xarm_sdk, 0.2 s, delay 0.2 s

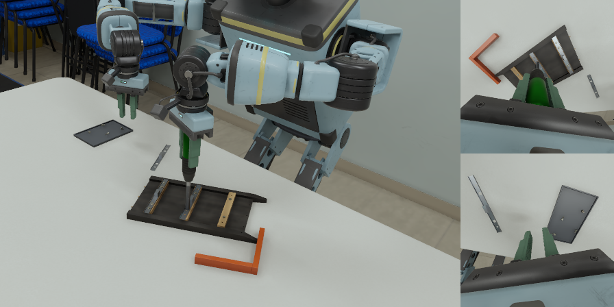R 428 -273 848, 0 0 -100, 47 -88 0, 22. L 574 102 924, 0 -1 -100, -33 -95 0, 31. Base. Camera 1243 707 1461, -70 -51 -50, -63 77 8
right.set_servo_cartesian([427.5, -273.2, 848.4, 179.9, 0.2, 28.3])
right.set_gripper_position(170)
left.set_servo_cartesian([573.7, 102.3, 924.5, 179.8, -0.3, -19.1])
left.set_gripper_position(241)
base.move(0.0, 0.0, 0.0)

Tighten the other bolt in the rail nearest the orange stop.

right.set_servo_cartesian([427.7, -273.1, 848.4, 179.9, 0.2, 28.3])
left.set_servo_cartesian([573.6, 102.8, 923.5, 179.9, -0.1, -19.1])
left.set_gripper_position(0)
